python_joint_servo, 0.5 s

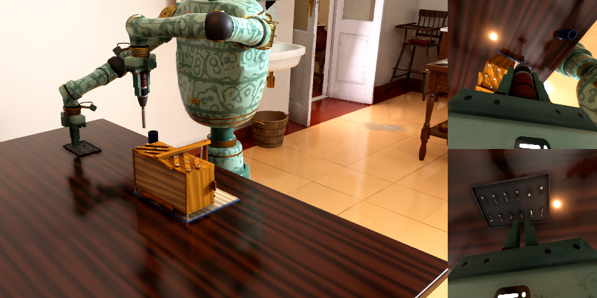R joints 44 36 -46 72 82 -102 52, 509 -319 41, 0 -1 -100, -4 100 -1, 11. L joints 108 23 -99 100 -111 101 -30, 444 66 315, 0 1 -100, -97 -26 0, 35. Torso joints 370. Base. Camera 1432 1478 757, -65 -67 -36, -72 70 1
right.servo_j([0.769, 0.621, -0.801, 1.260, 1.427, -1.780, 0.910])
right.gripper.move(0.011)
left.servo_j([1.886, 0.398, -1.732, 1.753, -1.931, 1.766, -0.529])
left.gripper.move(0.035)
torso.move(0.370)
base.move(0.000, 0.000, 0.000)

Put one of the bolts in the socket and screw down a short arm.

right.servo_j([0.759, 0.611, -0.805, 1.236, 1.404, -1.748, 0.865])
left.servo_j([1.888, 0.399, -1.731, 1.754, -1.930, 1.767, -0.529])
left.gripper.move(0.025)
